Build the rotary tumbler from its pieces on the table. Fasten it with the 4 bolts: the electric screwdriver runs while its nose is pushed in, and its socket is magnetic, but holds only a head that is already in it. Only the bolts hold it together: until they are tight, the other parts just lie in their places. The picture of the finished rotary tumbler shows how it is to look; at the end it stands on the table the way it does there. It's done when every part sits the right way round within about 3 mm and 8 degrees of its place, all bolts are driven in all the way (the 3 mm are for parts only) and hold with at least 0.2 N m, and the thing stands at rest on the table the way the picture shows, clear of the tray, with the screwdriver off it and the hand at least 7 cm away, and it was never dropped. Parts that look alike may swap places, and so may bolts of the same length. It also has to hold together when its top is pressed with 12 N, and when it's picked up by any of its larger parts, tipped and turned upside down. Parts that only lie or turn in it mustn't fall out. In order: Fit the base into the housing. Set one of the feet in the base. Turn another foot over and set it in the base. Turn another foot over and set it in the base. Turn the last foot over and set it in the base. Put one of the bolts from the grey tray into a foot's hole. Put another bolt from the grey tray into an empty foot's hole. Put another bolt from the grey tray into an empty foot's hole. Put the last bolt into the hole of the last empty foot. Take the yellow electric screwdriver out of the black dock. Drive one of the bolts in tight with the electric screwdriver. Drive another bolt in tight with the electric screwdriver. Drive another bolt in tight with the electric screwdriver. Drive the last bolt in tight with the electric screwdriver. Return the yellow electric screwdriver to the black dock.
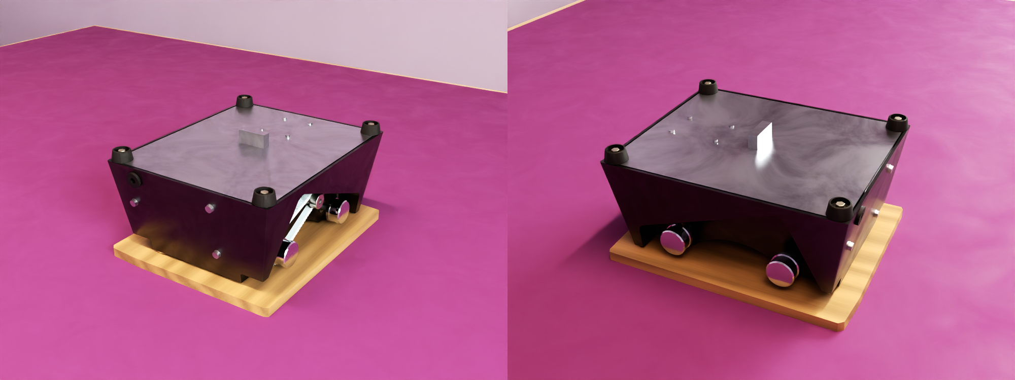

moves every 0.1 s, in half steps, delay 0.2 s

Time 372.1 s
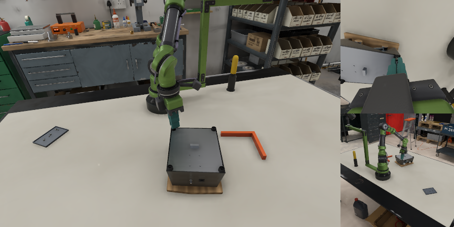C533 R504601383509599506467498595006e511500443

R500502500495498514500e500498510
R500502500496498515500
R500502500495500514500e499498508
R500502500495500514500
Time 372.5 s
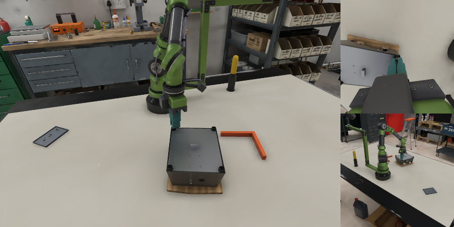C533 R504602383499600502467498594006e512500445

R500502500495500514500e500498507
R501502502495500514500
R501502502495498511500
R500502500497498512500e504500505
